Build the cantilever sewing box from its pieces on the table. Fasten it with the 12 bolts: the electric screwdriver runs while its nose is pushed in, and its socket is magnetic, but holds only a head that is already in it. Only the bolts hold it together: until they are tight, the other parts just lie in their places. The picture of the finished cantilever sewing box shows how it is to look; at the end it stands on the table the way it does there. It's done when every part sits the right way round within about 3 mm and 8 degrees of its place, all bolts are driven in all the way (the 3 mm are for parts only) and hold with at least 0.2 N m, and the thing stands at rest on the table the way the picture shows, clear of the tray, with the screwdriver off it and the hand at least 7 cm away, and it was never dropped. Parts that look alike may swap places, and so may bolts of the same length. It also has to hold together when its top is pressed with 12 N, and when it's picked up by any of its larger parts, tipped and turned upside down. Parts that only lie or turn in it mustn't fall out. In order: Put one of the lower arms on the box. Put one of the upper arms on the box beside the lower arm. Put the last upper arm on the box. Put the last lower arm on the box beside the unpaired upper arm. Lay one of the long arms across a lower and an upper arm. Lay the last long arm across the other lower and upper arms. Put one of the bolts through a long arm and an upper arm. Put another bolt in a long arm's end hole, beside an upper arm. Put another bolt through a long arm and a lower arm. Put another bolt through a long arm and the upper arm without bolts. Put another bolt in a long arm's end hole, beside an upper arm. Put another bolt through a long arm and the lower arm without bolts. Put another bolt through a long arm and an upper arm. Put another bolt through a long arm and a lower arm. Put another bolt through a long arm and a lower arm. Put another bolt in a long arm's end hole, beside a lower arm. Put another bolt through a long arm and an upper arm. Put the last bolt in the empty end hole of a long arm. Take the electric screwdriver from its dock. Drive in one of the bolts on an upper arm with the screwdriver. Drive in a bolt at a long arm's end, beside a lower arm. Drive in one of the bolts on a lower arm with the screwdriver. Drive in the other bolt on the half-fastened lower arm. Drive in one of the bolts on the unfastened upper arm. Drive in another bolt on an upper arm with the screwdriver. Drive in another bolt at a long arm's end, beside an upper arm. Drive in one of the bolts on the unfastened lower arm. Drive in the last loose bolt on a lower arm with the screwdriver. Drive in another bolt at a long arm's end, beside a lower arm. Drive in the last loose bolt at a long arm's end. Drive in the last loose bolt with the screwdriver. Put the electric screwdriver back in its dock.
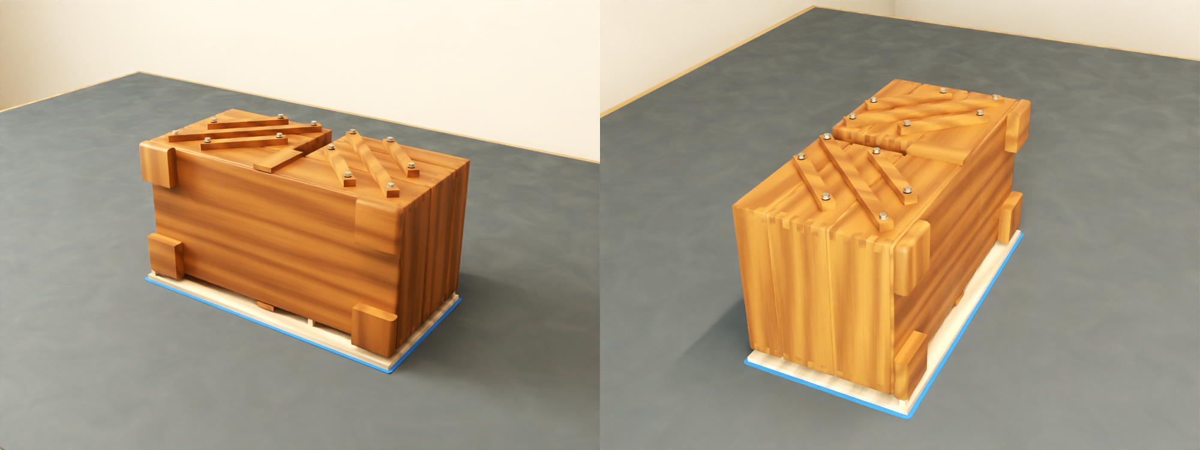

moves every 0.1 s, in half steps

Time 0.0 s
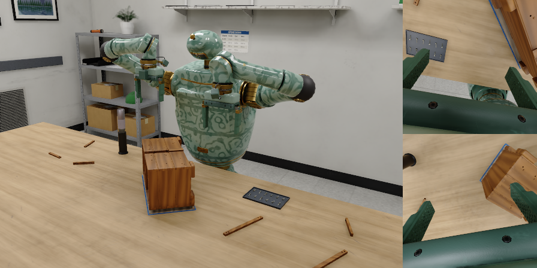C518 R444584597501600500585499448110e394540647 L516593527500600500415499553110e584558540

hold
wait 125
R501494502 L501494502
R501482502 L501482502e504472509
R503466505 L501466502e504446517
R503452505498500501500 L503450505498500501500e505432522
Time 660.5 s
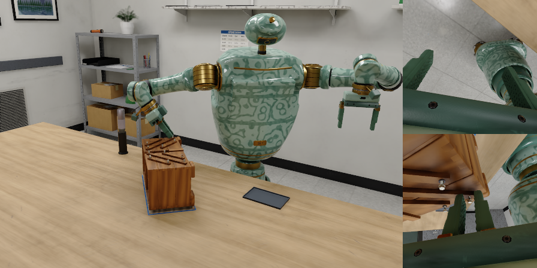C518 R469616576557582501502497600014e434583647 L639595544500600501402500518100e688558594

R498492501
R491474502
R490450498497494503504e491486487
R497426487489484510500
R512414474484472515508
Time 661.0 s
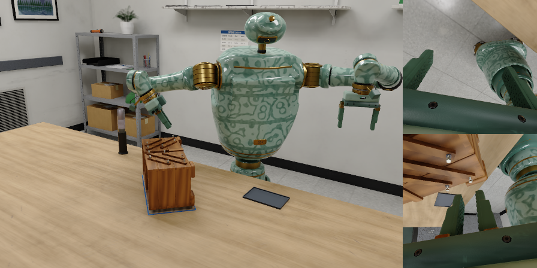C518 R468604574553585501494502600025e432579644 L639595544500600501402500518100e688557594

R532420462481462518500e465468415
R549436450481458520508
R560458438483454521500
R566478430485454521508
R569496426487456520500
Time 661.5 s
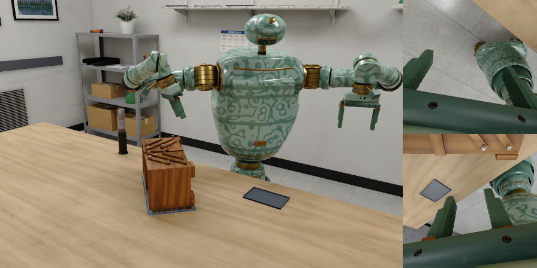C518 R483592559534594505455512588041e424568615 L639595544500600501402500518100e688558594

R572504425489458518507
R572506423489458518500
R570506422488458518508e542446370
R570508422488458518500
R568508424488458518507
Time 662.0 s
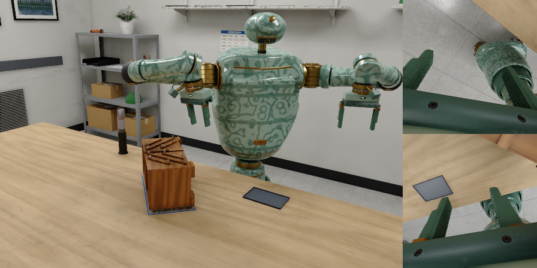C518 R501593539515599506423508563063e433554580 L639595544500600501402500518100e688558594

R568510424487460520500e572460398
R563506427488462518505
R556504437490468514500
R542504453493474511500
R526502467494482507500
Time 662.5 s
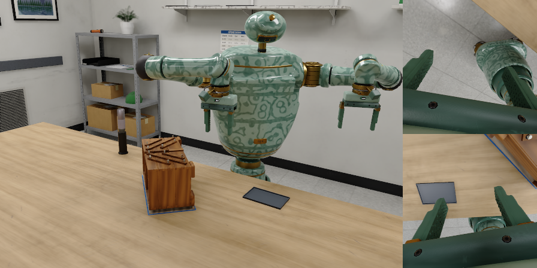C518 R515595523501600501407500537068e451546559 L639595544500600501402500518100e688557594

R512500482495490505500
R504500493
R502500499498500500505
hold
R500500502500500500497
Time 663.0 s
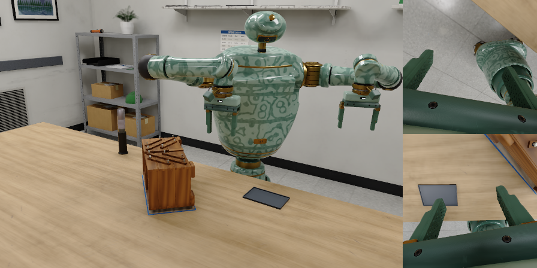C518 R517595521499600499406500535073e453545557 L639595544500600501402500518100e688557594

hold
hold
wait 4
B501500495
B503501484
B505503471
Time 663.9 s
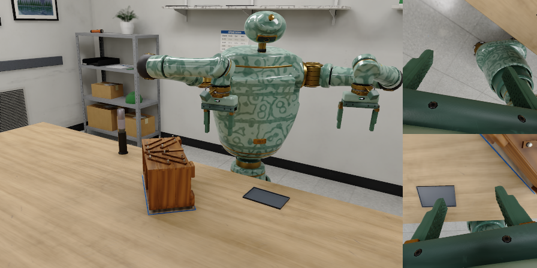C518 R513595522499600500407499538070e452545558 L636595541500600501402499521100e687557591

B506504460
B508504450
B510504440
B511505432
B512506426
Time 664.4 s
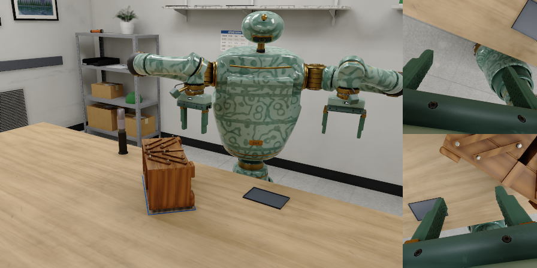C518 R491595529499600500417499556070e439545577 L615595522500600501409499541100e676557563

B513506423
B513506422
B513506422
B513506424
B512505430
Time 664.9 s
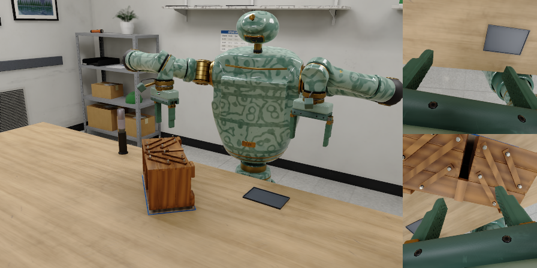C518 R465595547499600500437500577070e428545606 L582595505500600501424499565100e652557527

B510505437
B509504445
B508503455
B506503466
B503502478
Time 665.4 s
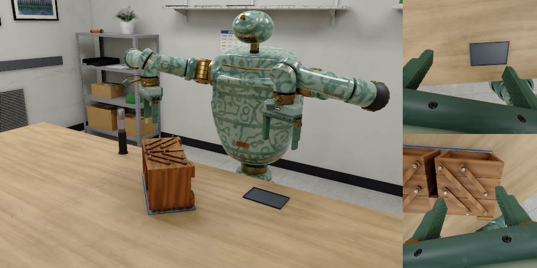C518 R451595560499600500451500587070e426545627 L560595499500600501436500577100e631557507

hold
hold
hold
hold
hold
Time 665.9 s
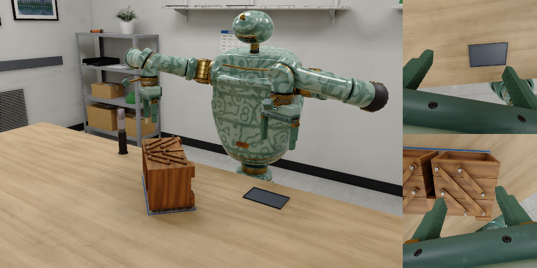C518 R451595561499600500451499587070e426545629 L559595499500600501437499578100e629557506

hold
hold
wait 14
R499500506
R491500519
R479500538500500500504
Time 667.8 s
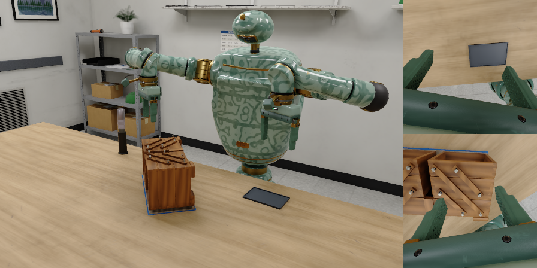C518 R450595563499600500451499587070e426545631 L559595499500600501437499578100e629557506

R465500559
R457502576500500500503
R450502587
R447502590
R446502590
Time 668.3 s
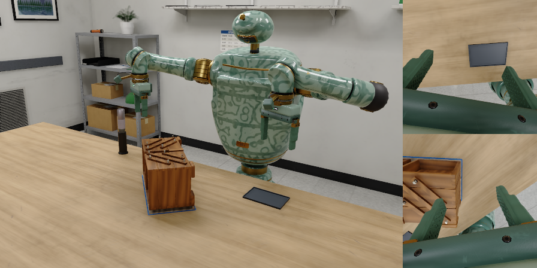C518 R437596584499600500451500587073e425549653 L559595499500600501437499578100e629557506

R446502588
R448504588502500500505
R450502589502500500503
R450502589
R447500590
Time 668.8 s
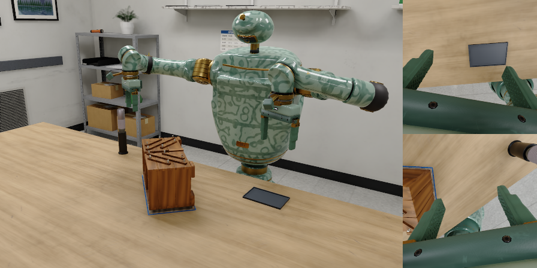C518 R424597608499600500451500587076e431558676 L559595499500600501437499578100e629557506

R447500592
R447500590502500500503
R448500586
R450500580
R456502570
